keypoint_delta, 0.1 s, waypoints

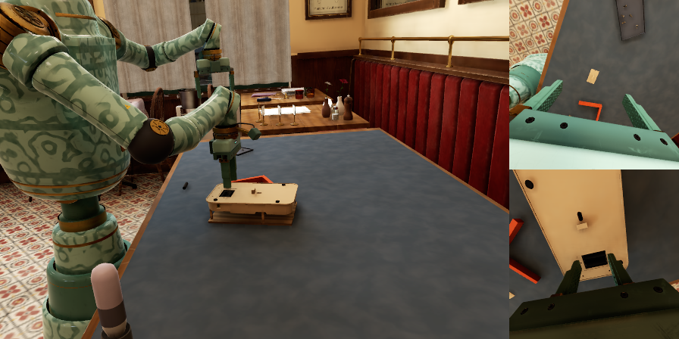R -90 364 1025, 0 100 -1, -21 -1 -98, 49. L -152 180 1458, 0 100 0, 96 0 30, 110. Base. Camera 465, -2 31 95, 100 6 0

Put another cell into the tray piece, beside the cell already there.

R501501500494501492498501510 L501500500498501500498500499 B500500500
